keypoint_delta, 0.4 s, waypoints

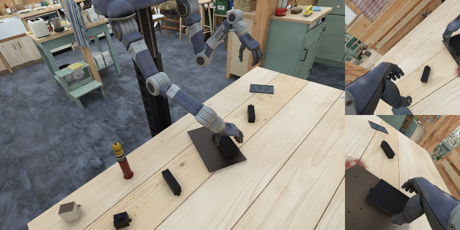R 173 730 683, -1 100 3, 95 0 30, 81, tips 15 -1 125, 21 95 126, 4 95 126, -13 96 122, -28 96 106. L 345 515 1043, -1 100 0, -63 0 78, 61, tips 15 -9 124, 21 -85 125, 4 -84 125, -13 -85 122, -27 -88 109. Base. Camera 1562, -7 62 78, 99 12 0

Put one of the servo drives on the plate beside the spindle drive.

R404380509500499537500501458t500500500i500501500m500501500r500501500l499500500 L508640412475499472530499529t500501500i500498500m500498500r500498500l500498500
